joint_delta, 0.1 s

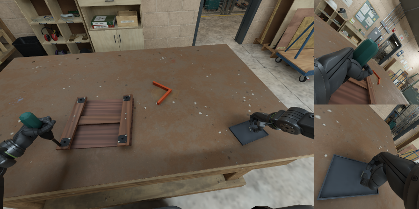R joints 100 91 -133 103 53 -30 51, 423 -487 24, -5 5 -100, 97 -24 -6, 4, tips 14 27 91, 15 52 91, 5 36 63, -8 34 55, -18 33 50. L joints -13 27 28 108 111 -54 15, 446 306 184, 26 -97 -2, -96 -26 -5, 0, tips 12 -37 97, 18 -23 95, 6 -33 65, -8 -32 64, -19 -31 62. Torso joints 680. Base. Camera 127 -12 587, 65 -8 -75, -12 -99 0

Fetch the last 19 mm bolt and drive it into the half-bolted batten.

R493490512442765551154499t500501499i500499500m500500499r500500500l500501499 L503493500491507496492500t512481492i504517484m500499494r500498491l501498488 B500500500
